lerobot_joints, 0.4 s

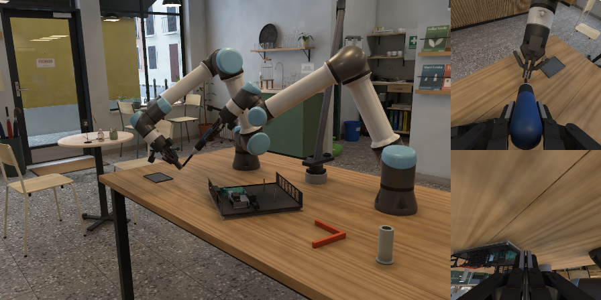R joints -22 19 104 86 72 22, 516 -376 112, -42 50 -76, -77 -64 0, 2. L joints 53 25 95 164 93 15, 416 -260 248, 46 -52 -72, -64 -76 14, 32. Camera 1423 1109 567, -61 -76 -22, -78 63 -3
{"right_j1.pos": -21.5, "right_j2.pos": 18.5, "right_j3.pos": 104.1, "right_j4.pos": 85.6, "right_j5.pos": 71.9, "right_j6.pos": 22.4, "right_grip.pos": 2, "left_j1.pos": 53.4, "left_j2.pos": 25.2, "left_j3.pos": 95.0, "left_j4.pos": 164.0, "left_j5.pos": 93.4, "left_j6.pos": 15.2, "left_grip.pos": 38}

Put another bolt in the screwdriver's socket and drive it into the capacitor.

{"right_j1.pos": -21.5, "right_j2.pos": 18.5, "right_j3.pos": 104.0, "right_j4.pos": 85.1, "right_j5.pos": 71.8, "right_j6.pos": 22.3, "right_grip.pos": 0, "left_j1.pos": 53.3, "left_j2.pos": 25.7, "left_j3.pos": 94.8, "left_j4.pos": 164.4, "left_j5.pos": 93.2, "left_j6.pos": 15.1, "left_grip.pos": 0}
